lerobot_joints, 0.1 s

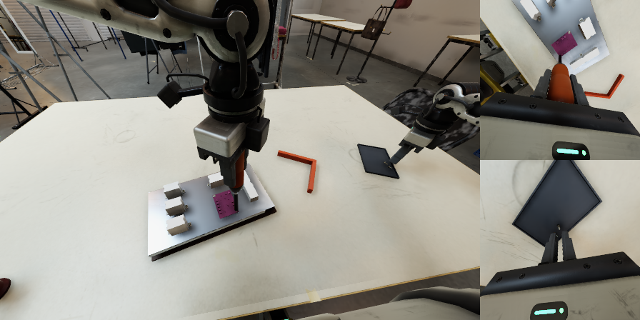R joints 66 77 -68 69 -94 86 -40, 410 -575 38, 0 0 -100, 51 -86 0, 10. L joints 127 9 -103 108 -56 74 -35, 306 -31 192, 0 0 -100, 82 -57 0, 34. Torso joints 301. Base. Head -8 46. Camera 120 -12 415, 69 -10 -72, -15 -99 0
{"right_j1.pos": 65.5, "right_j2.pos": 77.3, "right_j3.pos": -68.0, "right_j4.pos": 68.9, "right_j5.pos": -94.1, "right_j6.pos": 86.3, "right_j7.pos": -40.2, "right_grip.pos": 9, "left_j1.pos": 127.0, "left_j2.pos": 8.8, "left_j3.pos": -103.3, "left_j4.pos": 108.3, "left_j5.pos": -56.0, "left_j6.pos": 74.0, "left_j7.pos": -34.7, "left_grip.pos": 31, "t1.pos": 301.1, "forward.pos": 0.0, "left.pos": 0.0, "turn_left.pos": 0.0, "pan.pos": -8.4, "tilt.pos": 46.1}

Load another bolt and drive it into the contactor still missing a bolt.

{"right_j1.pos": 65.5, "right_j2.pos": 77.3, "right_j3.pos": -68.0, "right_j4.pos": 68.9, "right_j5.pos": -94.1, "right_j6.pos": 86.2, "right_j7.pos": -40.2, "right_grip.pos": 9, "left_j1.pos": 126.8, "left_j2.pos": 8.7, "left_j3.pos": -103.5, "left_j4.pos": 108.3, "left_j5.pos": -56.3, "left_j6.pos": 73.8, "left_j7.pos": -34.6, "left_grip.pos": 0, "t1.pos": 301.1, "forward.pos": 0.0, "left.pos": 0.0, "turn_left.pos": 0.0, "pan.pos": -8.4, "tilt.pos": 46.1}
